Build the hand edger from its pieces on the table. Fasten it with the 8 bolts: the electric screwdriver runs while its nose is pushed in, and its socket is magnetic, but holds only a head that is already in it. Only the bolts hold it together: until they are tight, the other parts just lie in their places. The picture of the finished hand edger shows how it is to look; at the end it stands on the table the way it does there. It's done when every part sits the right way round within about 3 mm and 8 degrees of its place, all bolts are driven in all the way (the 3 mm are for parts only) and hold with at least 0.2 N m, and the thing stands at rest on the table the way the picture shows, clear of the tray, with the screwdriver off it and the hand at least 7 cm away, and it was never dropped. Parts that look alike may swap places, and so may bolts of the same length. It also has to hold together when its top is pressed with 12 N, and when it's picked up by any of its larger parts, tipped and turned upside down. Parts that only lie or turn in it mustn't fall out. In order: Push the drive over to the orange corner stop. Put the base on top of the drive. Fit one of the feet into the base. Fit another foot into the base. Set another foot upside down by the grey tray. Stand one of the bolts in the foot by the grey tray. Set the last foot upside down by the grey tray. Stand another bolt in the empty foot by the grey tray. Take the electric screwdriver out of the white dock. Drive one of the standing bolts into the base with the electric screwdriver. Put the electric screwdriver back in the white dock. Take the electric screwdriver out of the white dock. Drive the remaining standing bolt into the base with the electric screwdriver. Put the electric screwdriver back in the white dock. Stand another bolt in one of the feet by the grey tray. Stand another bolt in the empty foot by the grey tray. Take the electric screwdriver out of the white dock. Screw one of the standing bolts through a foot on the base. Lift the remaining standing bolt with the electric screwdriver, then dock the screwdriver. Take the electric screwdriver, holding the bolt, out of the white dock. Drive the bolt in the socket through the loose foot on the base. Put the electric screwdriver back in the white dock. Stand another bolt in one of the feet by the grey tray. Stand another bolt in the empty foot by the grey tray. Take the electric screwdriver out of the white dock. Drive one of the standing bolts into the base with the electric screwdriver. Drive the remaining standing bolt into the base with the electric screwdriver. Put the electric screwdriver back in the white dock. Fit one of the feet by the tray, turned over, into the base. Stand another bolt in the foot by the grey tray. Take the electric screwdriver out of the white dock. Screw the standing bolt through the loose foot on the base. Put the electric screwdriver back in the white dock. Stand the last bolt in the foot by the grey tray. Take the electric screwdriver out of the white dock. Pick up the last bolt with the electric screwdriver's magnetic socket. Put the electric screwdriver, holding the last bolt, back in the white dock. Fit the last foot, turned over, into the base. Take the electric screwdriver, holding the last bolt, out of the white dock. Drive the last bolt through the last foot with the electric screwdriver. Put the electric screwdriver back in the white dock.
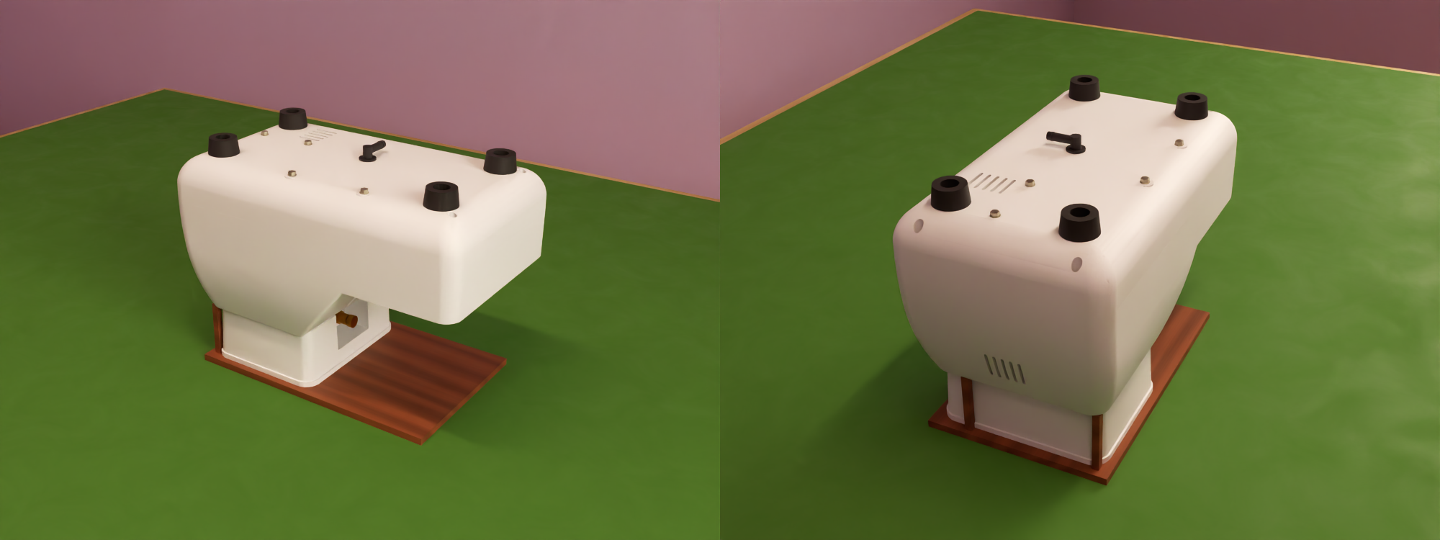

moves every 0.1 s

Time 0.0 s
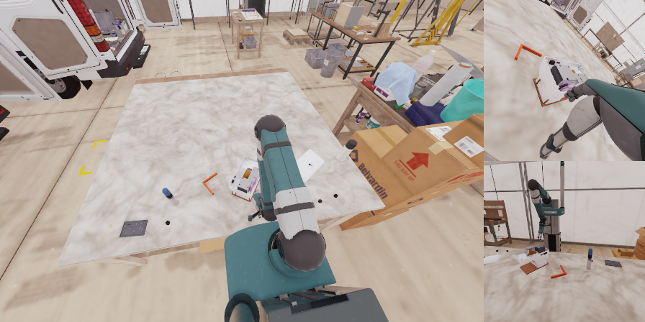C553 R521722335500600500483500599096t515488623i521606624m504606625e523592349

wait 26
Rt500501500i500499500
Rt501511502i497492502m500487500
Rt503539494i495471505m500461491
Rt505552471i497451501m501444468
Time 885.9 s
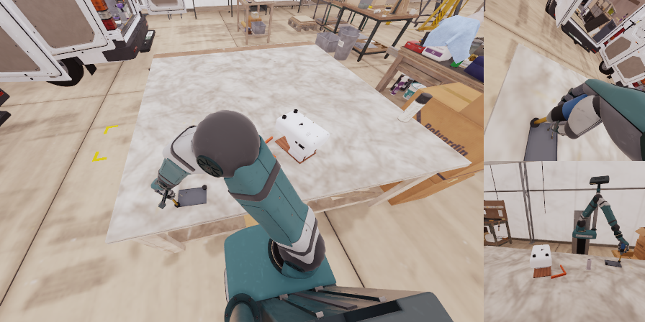C553 R419666328508600504408506538028t515525624i524568625m507567626e494546291

R501503500
R501499500
R501496500
R502495500
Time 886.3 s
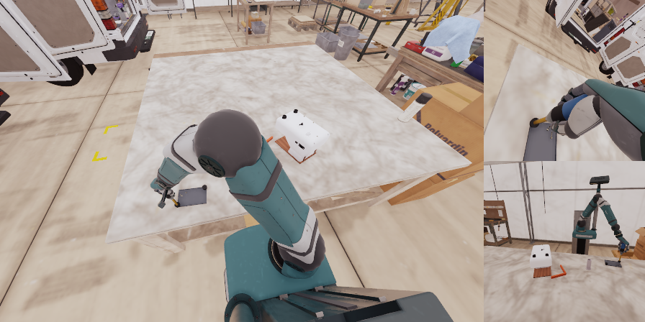C553 R419665328508600503408506538028t516525624i524569625m507567626e495545291

R502494500
R503491501
R503489501
R502488500
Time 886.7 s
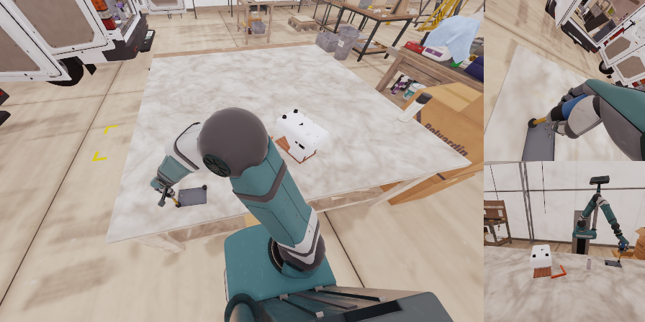C553 R420662328508600504408506539028t516525624i524569625m507567626e497543290

R501486499
R500485499
R501488500
R501493500
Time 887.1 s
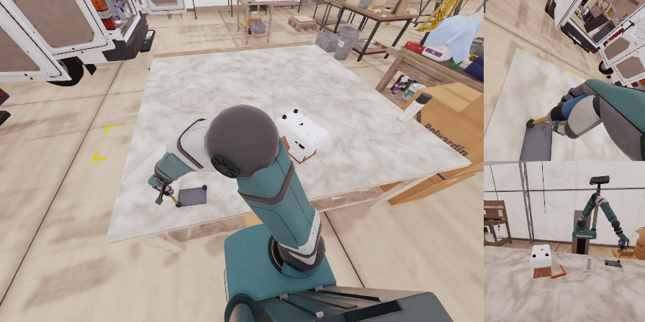C553 R420657328508600504408506539028t516525624i524569625m507567626e500541288

hold
hold
hold
Rt503530490
R500499500
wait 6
Rt502530490
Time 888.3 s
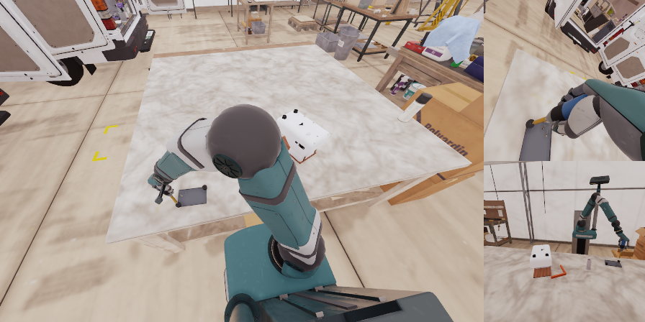C553 R420656328508600503408506539028t516525625i524569625m507567626e501541288

hold
hold
hold
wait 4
R502498502500501500500
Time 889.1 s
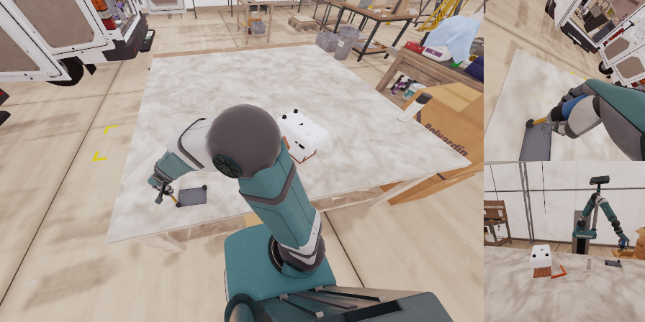C553 R421656328508600503408506539028t515525625i524569625m507567626e501541288

R508494509500503500500
R516489517500505500500
R525484525500507500500
R530481531500509500500
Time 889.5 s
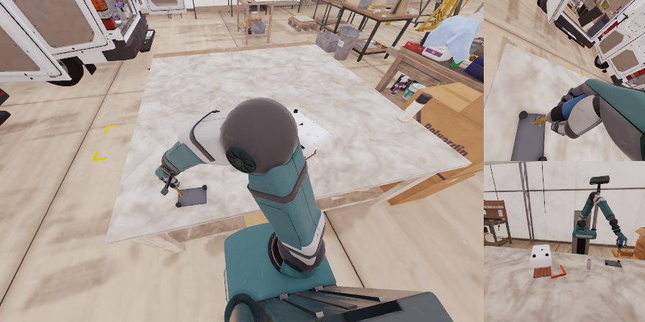C553 R427652334509600503411506545028t515525625i524569625m507567626e506539288

R533480534500510500500
R534481535500510500500
R535480535500511500500
R535478535500511500500
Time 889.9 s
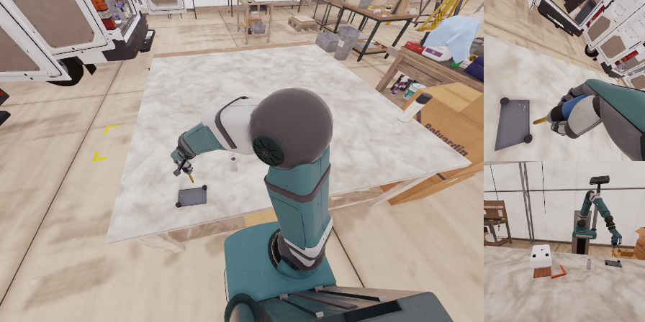C553 R441644348509600501419506558028t515525625i524569625m507567626e514536288

R537478536500511499500
R538479537500511499500
R538479537501511499500
R538478535501511500500
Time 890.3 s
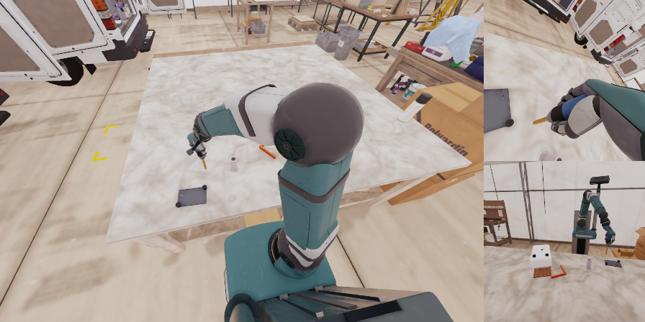C553 R458634364509600500431507572028t515525625i524569625m507567626e522534287

R539478531501511500500
R541479528500511499500
R542480526500510499500
R542480525500510500500t504530490
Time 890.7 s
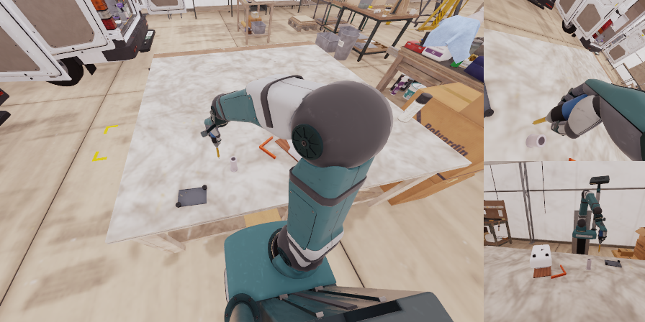C553 R474626375509600498443507582028t515525625i524569625m507567626e527533285

R543480525500511500500
R543480524500511500500
R544479524500511500500
R545478524500510500500
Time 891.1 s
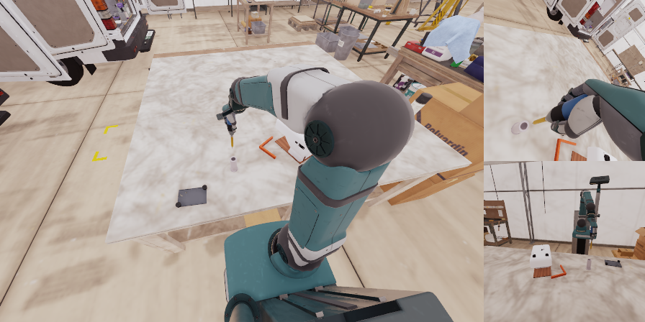C553 R492618385508600496458507590028t516525625i524569625m507567626e531532284

R545477524501510499500
R545477524501510500500
R545478523500511500500
R546479523500510500500
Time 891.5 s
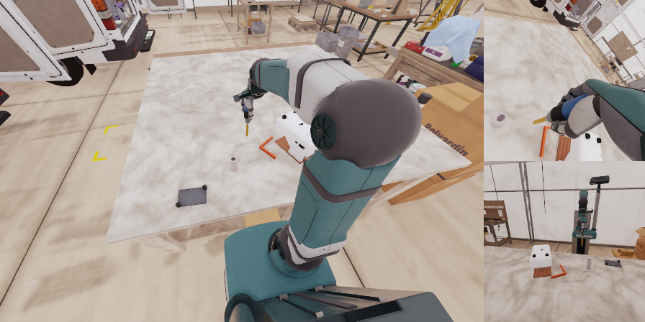C553 R510609395508600495473507596027t516525625i524569625m507567626e533532286

R550481522500510499500
R553484519500510499500
R554489515500511499500
R554494512501511500500
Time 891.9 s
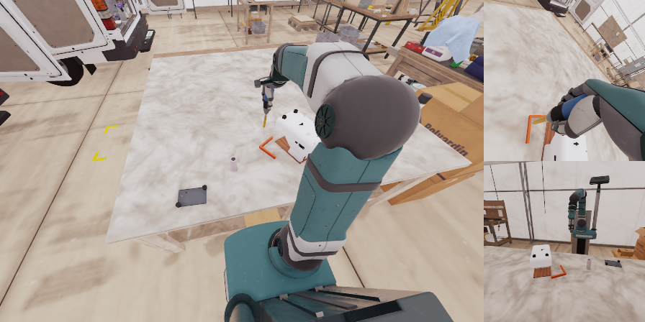C553 R531603402507600494488507599027t516525625i524569625m507567626e536533289

R553500510501511499500
R553503510500510499500
R554506509500510499500
R556508508500510499500
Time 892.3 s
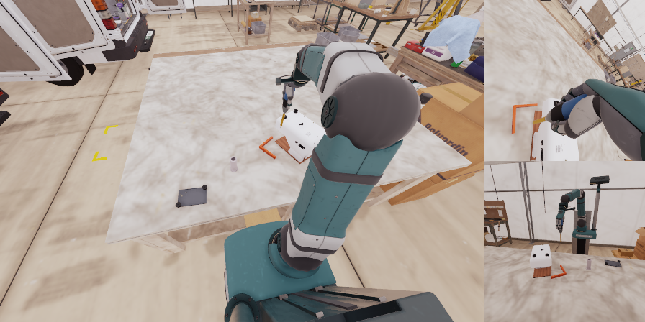C553 R553605406507600493504507600027t516525625i524569625m507567626e540534293

R556507508501510499500
R554507508501510499500m499488495
R553506508500509499500
R552506508500509500500
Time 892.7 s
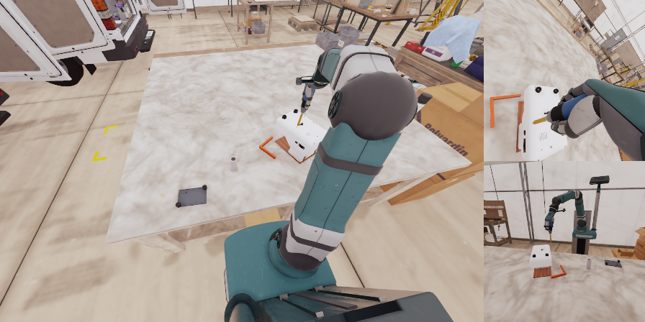C553 R575608409506600492518507598027t516525625i524569625m506566625e546537300

R551506507500509500500t503529489
R548505506500507499500
R537504505501505499500
R525503505501504499500
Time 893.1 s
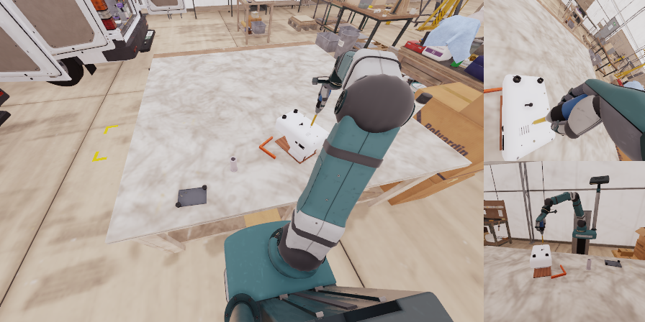C553 R591611412505599492527507596027t516525624i524569625m506566625e552541306

R513501503
hold
R501498499500500500500
hold
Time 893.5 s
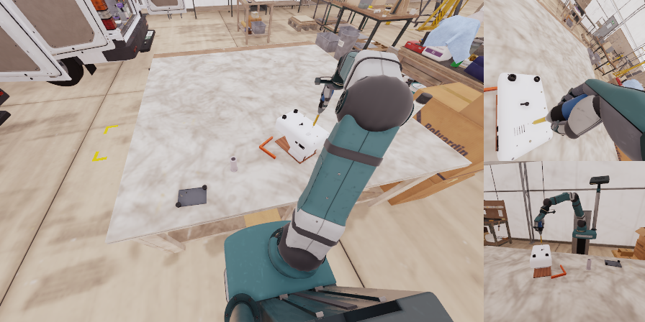C553 R595611412505599492528507596027t516525624i524569625m506566625e554542308

Rt502529490
hold
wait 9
R500499500
hold
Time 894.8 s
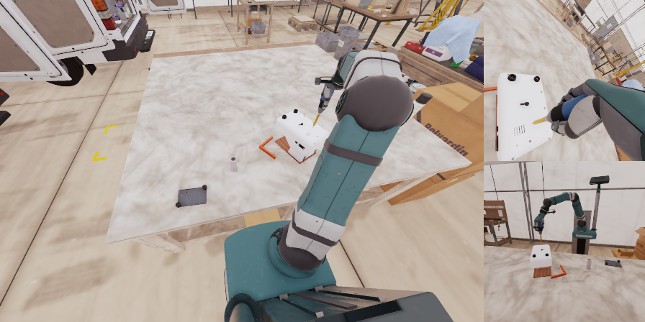C553 R595611412505599492528507596027t515525624i524569625m506566625e554542308

R499500500
R498505499
R497509498
R497510498
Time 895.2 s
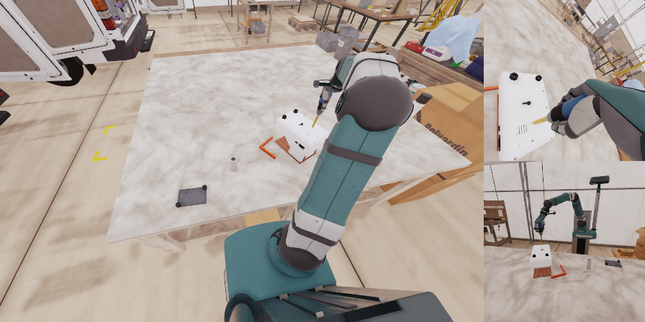C553 R594614412505600492528507596027t515525624i524569625m506566625e553542308

R497508500501500500500
R498506500
R500504500
R500502500
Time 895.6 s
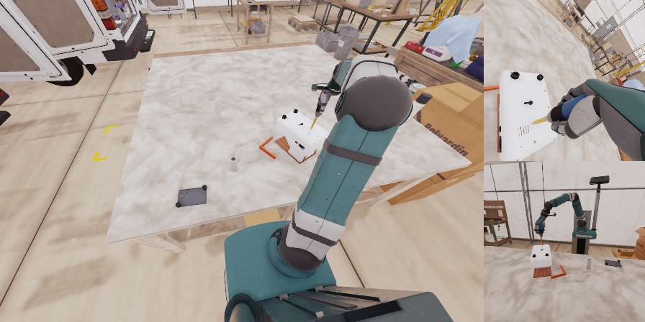C553 R594617412505600492528506596027t515525624i524569625m506566625e553542308

hold
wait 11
R500499500
R501501500
R501504500
